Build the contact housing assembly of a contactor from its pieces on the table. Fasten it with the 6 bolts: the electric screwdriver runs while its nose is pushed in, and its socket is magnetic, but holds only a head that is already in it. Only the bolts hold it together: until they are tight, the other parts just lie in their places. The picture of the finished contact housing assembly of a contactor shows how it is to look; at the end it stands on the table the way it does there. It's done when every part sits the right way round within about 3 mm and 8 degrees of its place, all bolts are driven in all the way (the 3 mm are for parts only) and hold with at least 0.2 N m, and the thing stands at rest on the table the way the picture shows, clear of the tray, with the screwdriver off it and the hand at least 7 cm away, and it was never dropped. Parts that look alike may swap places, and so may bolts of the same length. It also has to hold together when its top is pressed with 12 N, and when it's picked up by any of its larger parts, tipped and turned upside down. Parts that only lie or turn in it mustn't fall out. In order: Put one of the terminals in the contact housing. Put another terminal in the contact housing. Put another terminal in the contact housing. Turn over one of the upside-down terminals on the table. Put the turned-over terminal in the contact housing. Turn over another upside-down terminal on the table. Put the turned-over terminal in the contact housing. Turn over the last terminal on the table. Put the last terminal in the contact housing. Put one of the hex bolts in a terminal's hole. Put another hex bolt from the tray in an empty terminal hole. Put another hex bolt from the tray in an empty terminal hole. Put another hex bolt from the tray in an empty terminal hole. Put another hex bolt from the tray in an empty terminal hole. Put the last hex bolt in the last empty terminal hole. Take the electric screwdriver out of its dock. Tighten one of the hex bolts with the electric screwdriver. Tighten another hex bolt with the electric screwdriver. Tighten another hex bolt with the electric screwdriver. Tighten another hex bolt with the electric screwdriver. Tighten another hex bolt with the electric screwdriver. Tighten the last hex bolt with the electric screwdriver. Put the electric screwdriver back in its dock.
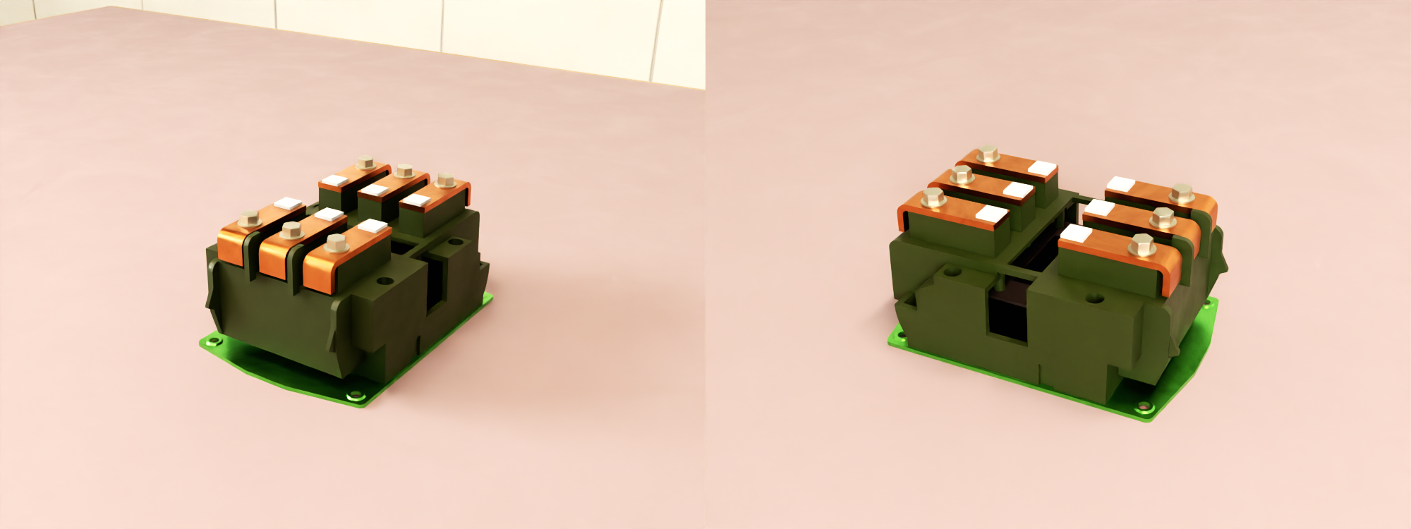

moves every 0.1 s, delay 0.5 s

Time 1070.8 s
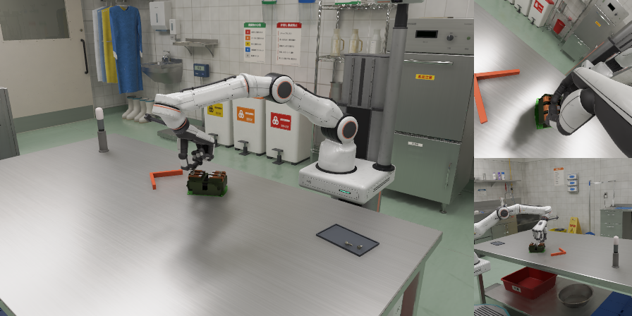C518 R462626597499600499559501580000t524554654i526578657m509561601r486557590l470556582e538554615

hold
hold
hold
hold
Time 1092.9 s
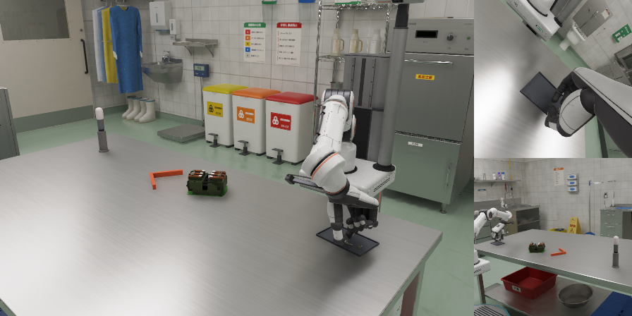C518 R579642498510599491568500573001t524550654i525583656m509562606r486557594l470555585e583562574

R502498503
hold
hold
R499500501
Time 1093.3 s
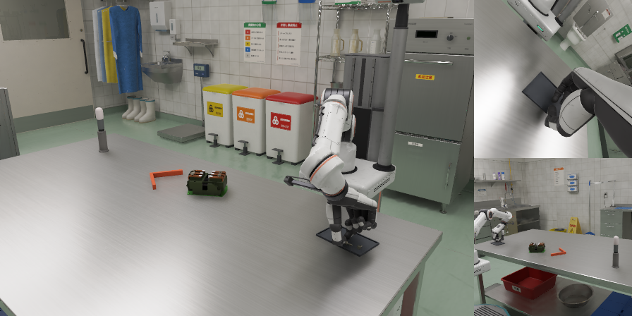C518 R579644499510599491568500573001t524550654i525583656m509562606r486557594l470555585e583561574

R498500500
R498501499
R498501500
R499501501
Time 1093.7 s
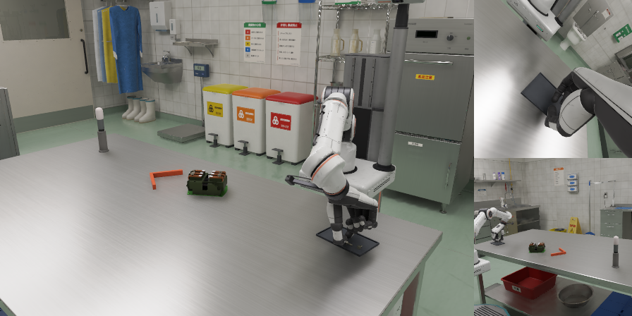C518 R580643500510599491568500573001t524550654i525583656m509562606r486557594l470555585e583560575

hold
hold
hold
hold
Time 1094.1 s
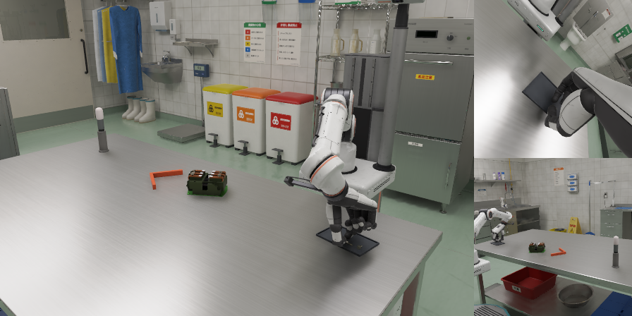C518 R579644499510599491568500573001t524550654i525583656m509562606r486557594l470555585e583561574

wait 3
Rt500503500i500497500
Rt500505500i500496500
Ri500495500
Rt500504500i501495500
Rt500503500i501495500
Rt500499499i500499499
Rt500502498i500498498m500500498r500500498l501501499
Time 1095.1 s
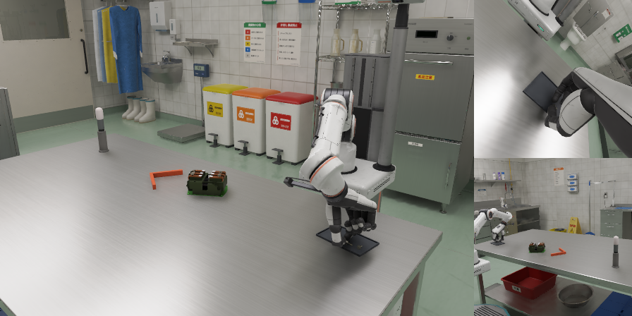C518 R579644499510599491568500573000t524551654i526582656m509562606r486557594l470555585e583561574

Rt501504497i501496497m500499495r500500496l501501496
Rr500500496
Rt501505498m500500495r500500496l501501496
Rm500500495r500500496l501501496
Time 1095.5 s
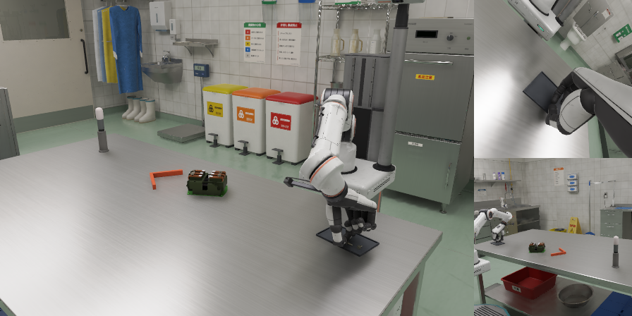C518 R579644499510599491568500573000t524555655i526578658m509562606r486557594l470555585e583561574

Rr500501496
Rt501505498i500495498m500500496r500501496l500500497
Rt501504498i500496498m500500496r500501496l500500497
R500497501t501503499i500497499m500500496r500501496l500501497
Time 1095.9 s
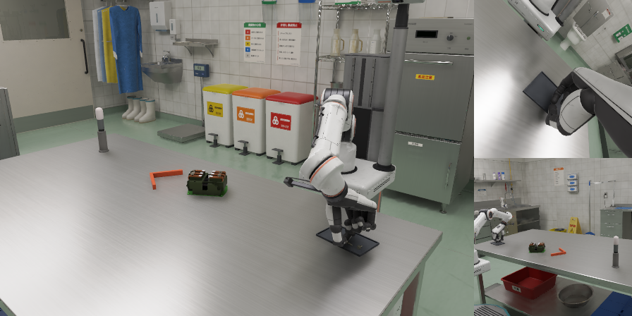C518 R579644499510599491568500573000t524554654i527578657m509561601r486557590l470556581e583561574

R500495501500500499500m500501497l500501498
R500494501t500502499i500498499m500501499r499501500l500501500
R499493502501500501500m500501502r499501502l500500502
R500491502t500501499i500499499m500500504r499500503l500499503
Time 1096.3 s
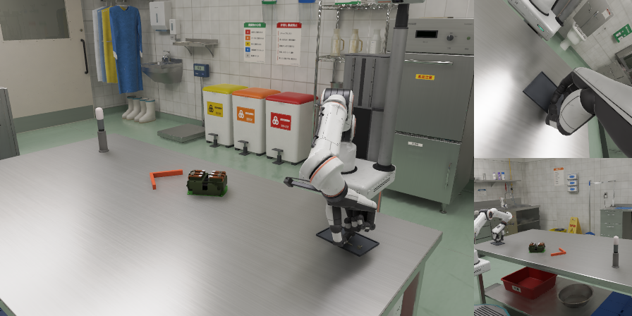C518 R579644499510599491568500573000t524555654i526578657m509562596r486558585l470557577e583561574

R501491501501500501500m500500505r500499504l500499503
R500491500501500502500m500500504l501499503
R500492500502500502500t500501500m499500504r500499503
R501493501502500501500r500500502l501499502
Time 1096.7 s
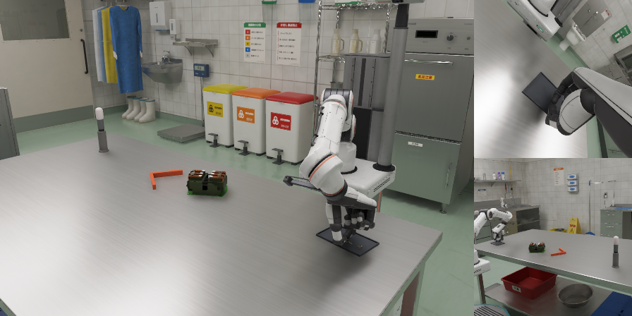C518 R579643499511599491568499573000t525554655i526578657m509562592r486559582l470558575e583561574

R500495501501500501500m500500503r500500502l500499502
Rm500500502
R500498502r500500501
Rr500500501
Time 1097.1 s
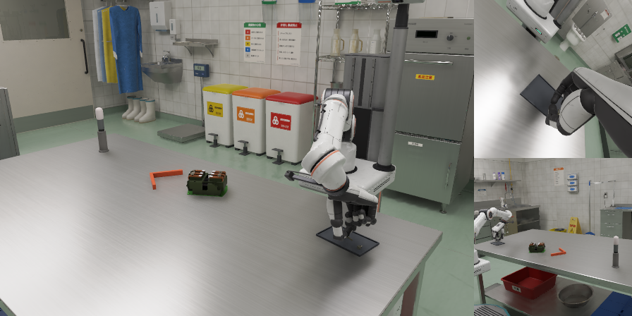C518 R579640499508599493568500573000t524554654i526578657m509562597r486558586l470557578e583561574

Rm500500501
hold
Rl500500501
hold
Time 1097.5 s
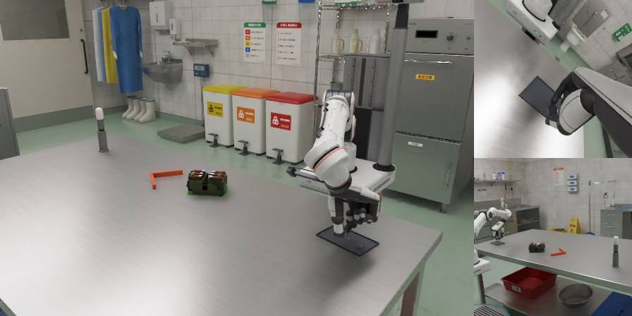C518 R579638499507600495568499573000t524554655i526578657m509562600r486558589l470556581e584562573

Rr500500501
hold
hold
hold
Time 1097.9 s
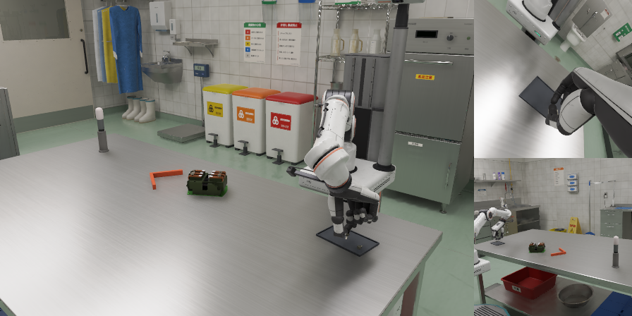C518 R579638499507600495568499573000t524554655i526578657m509561601r486558590l470556581e584562574

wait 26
Ri500499500
hold
hold
hold
hold
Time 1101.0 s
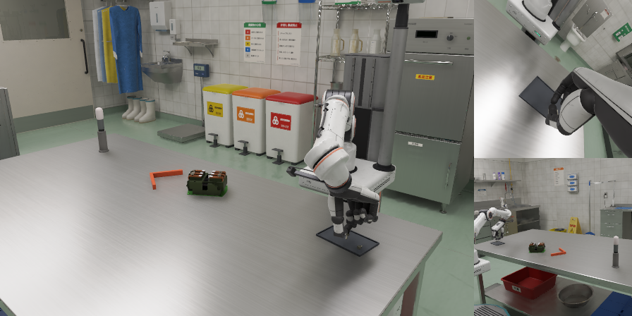C518 R579638499507600495568499573000t524554655i526578657m509561601r486558591l469556582e584562573

hold
hold
hold
R500497501
